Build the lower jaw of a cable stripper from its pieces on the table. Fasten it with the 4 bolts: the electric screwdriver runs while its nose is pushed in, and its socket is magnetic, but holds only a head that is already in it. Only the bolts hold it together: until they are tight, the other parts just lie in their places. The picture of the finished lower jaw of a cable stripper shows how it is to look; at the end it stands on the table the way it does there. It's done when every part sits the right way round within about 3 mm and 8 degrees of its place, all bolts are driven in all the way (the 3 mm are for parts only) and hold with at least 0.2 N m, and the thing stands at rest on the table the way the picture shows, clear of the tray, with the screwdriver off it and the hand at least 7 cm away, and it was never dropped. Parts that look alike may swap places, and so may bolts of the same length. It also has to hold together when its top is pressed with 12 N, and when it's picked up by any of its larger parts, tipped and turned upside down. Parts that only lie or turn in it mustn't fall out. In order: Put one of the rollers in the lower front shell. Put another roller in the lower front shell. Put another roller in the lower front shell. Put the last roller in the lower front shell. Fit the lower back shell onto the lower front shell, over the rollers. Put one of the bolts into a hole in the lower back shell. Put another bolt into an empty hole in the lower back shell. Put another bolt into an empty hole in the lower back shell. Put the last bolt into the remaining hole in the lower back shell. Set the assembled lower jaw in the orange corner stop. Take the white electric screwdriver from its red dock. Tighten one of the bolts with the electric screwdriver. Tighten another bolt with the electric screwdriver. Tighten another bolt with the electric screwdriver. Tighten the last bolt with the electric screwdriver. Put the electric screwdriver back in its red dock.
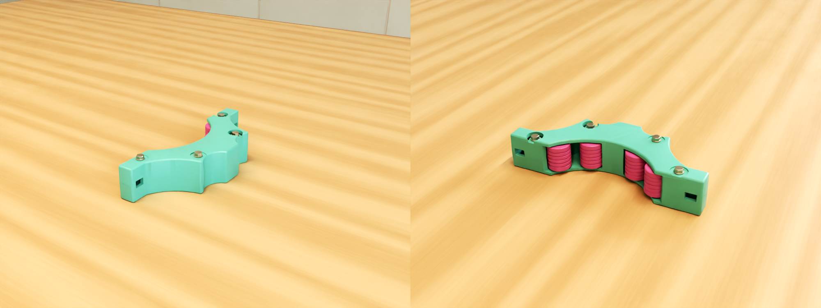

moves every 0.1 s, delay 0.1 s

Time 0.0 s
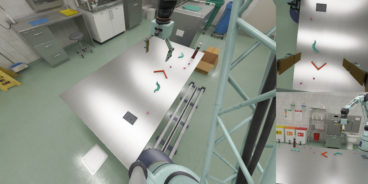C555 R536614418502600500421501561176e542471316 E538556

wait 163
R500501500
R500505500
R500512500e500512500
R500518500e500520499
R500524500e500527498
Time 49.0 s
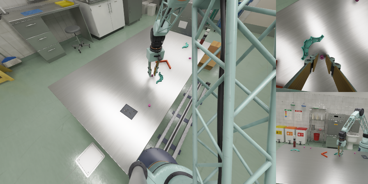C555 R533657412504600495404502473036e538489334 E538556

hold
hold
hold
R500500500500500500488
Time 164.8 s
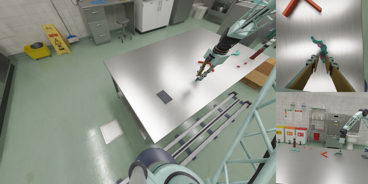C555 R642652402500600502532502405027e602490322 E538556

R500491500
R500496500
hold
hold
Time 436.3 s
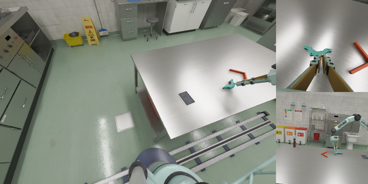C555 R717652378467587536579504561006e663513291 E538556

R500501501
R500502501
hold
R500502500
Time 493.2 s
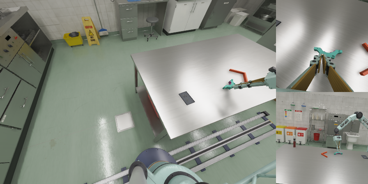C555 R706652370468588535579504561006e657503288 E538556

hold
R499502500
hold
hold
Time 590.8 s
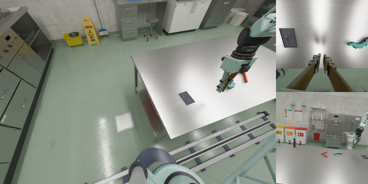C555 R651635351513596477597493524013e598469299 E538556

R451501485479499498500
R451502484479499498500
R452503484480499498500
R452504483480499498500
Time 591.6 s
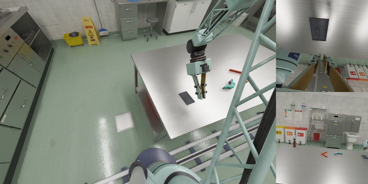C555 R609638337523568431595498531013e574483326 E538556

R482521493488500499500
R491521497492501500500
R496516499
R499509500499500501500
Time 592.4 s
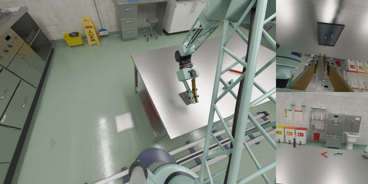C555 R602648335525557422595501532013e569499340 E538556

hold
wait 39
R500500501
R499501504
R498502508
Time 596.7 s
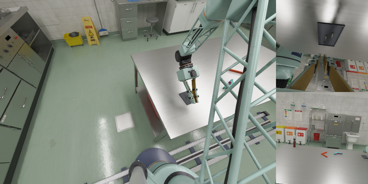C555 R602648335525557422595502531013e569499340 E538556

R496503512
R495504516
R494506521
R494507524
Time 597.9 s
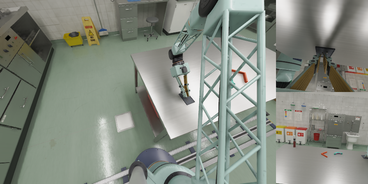C555 R596657354526557422595502532013e565514351 E538556

R500501500
R500502500
R500502500
R500502500
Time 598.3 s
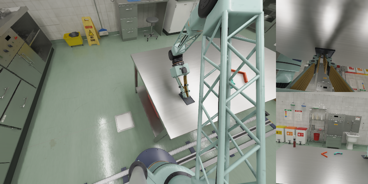C555 R596658354526557422595502532013e565514351 E538556

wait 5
R500501500
R500502500
R500503500
hold
hold
hold
hold
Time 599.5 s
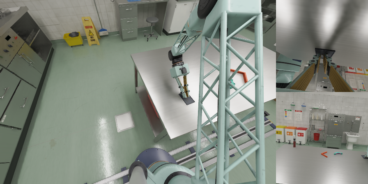C555 R596659354526557422595502532013e565515351 E538556

hold
R500502500
R501500499
hold
R501501499
R500502500
R500502500500500500487
hold
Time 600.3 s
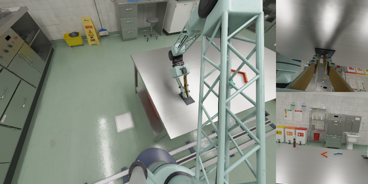C555 R597659353526557422595502532013e565514351 E538556

hold
hold
R500500500
hold
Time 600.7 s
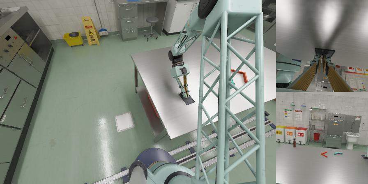C555 R597659353526557422595502532006e565515351 E538556

hold
R500502500
hold
hold
hold
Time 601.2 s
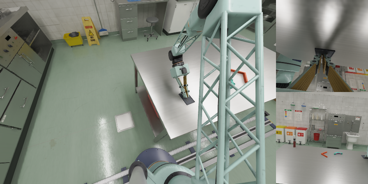C555 R597659353526557422595502532006e565515351 E538556

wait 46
R500501500
R500495500501500500500
R500487500502499501500
R503478500505499502500
R509473502508499504500
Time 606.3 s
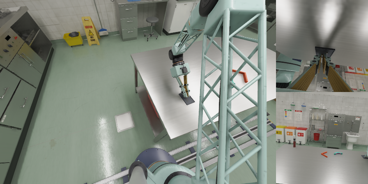C555 R597656353526558423594502533006e565512350 E538556

R521471504510499506500
R532474506512498507500
R542480507513498507500
R547485508514497507500
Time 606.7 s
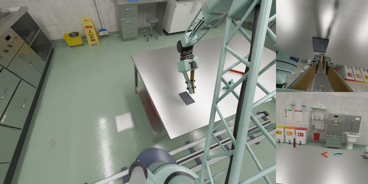C555 R605645355523570432593504536006e571495337 E538556

R549490508515497507500
R550492508515496506500
R552495509515496506500
R552496510516496506500
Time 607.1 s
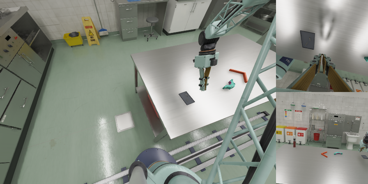C555 R626640358516584448591507540006e585484323 E538556

R552498509516497506500
R552498509516497506500
R552500509516496506500
R552499509516496506500
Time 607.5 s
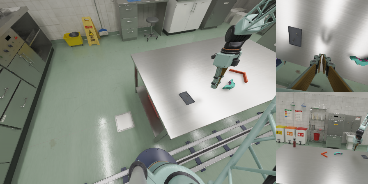C555 R646638362509593465589508545006e600479312 E538556

R552499509516497506500
R552499510516497507500
R552499510516497507500
R552499509516497507500
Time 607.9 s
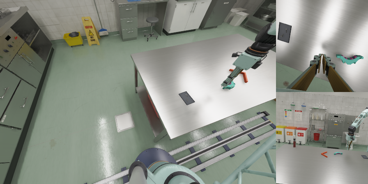C555 R668638366500599486586508551006e616480302 E538556

R552501509516497507500
R551502510517498506500
R551504510517498506500
R551505509516497507500
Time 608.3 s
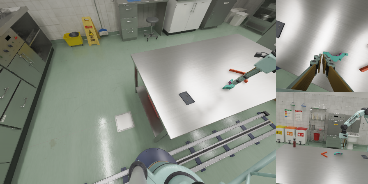C555 R693637370487599509582506556005e633486295 E538556

R548509508515498507500
R542512508515498506500
R532517507514499505500
R522520505511499504500
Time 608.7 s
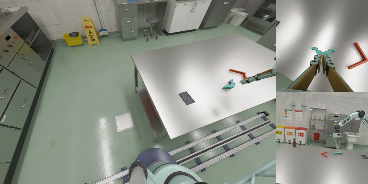C555 R711639373478594525580503560006e652499290 E538556

R511520503508500503500
R503516502505500501500
R499510501
hold
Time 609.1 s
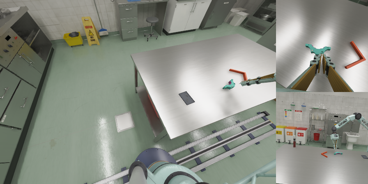C555 R720647374471588537578499562006e661508288 E538556

hold
hold
hold
hold
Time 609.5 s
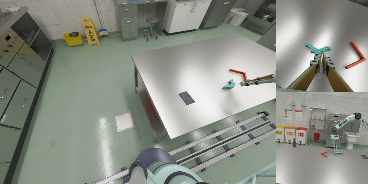C555 R720648374472588537579499562005e661508288 E538556

hold
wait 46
R499500501501500500500
R496501504502500498500
R494502506503500496500
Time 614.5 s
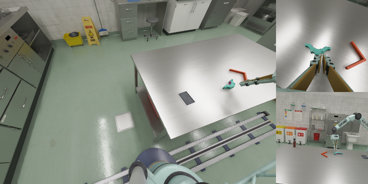C555 R719648375472588538579498562005e661508288 E538556

R493502507504500494500
R495503506504500494500
R497504504502500496500
R498505502
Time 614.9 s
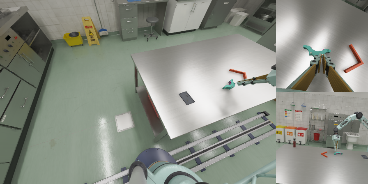C555 R717649377478588543578490562006e658504288 E538556

hold
hold
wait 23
R500501501
R500502501
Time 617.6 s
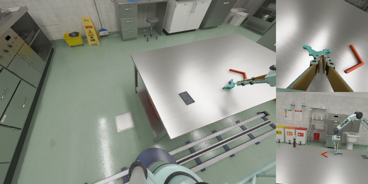C555 R716651378479588543578489562005e657504288 E538556

hold
hold
hold
R500501500
hold
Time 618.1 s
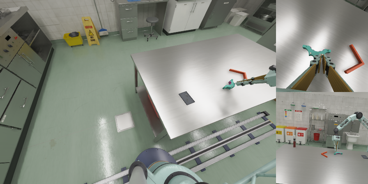C555 R716651378479588543578489562005e657504288 E538556

hold
hold
R500501500
hold
hold
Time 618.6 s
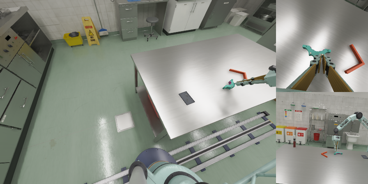C555 R716651378479588543578489562005e657504289 E538556

R500500499
hold
R500501500
hold
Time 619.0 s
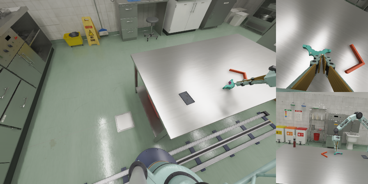C555 R716652378479588543578489562005e658504288 E538556

hold
hold
R500501500
hold
hold
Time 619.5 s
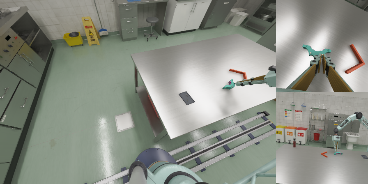C555 R716652378479588543578489562005e658505289 E538556

R500501500
R500502500
R500502500
R500502500
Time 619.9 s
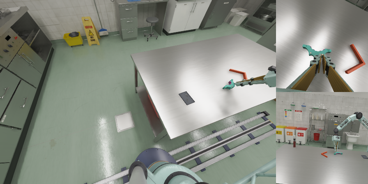C555 R716653378479588543578489562005e658505289 E538556

hold
R500501500
hold
hold
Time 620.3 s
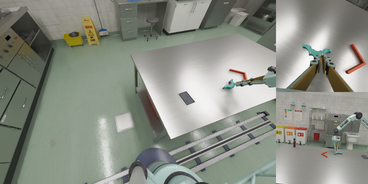C555 R716653378479588543578489562005e658505289 E538556

hold
R500500500500500499514
R500500500500500499507
hold
hold
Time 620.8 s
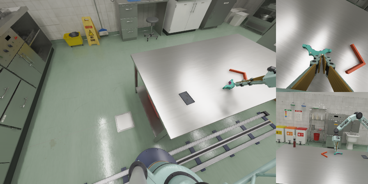C555 R716653378480588543578488562012e658505289 E538556

hold
hold
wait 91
R500496500
R500489500
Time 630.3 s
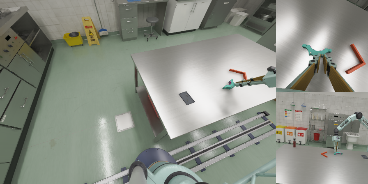C555 R716653378480588543578488562013e658505289 E538556

R499481499499500500500
R496476499496501498500
R486475498493501496500
R472477497489502494500
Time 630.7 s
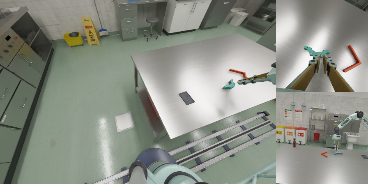C555 R716646378481589541578488561013e654500288 E538556

R461483494486502493500
R453488493485502492500
R450492491484503492500
R449495492483503492500
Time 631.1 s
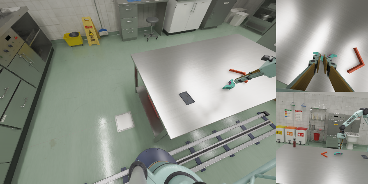C555 R698638375493597525579491560013e637486290 E538556

R450497492482502492500
R450499492482502492500
R449500491483502493500
R448500492483503493500
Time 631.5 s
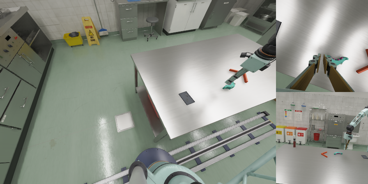C555 R676637372505600503581494558013e618477297 E538556

R450501492482503492500
R450501492482502492500
R449501491483502492500
R449501491483503493500
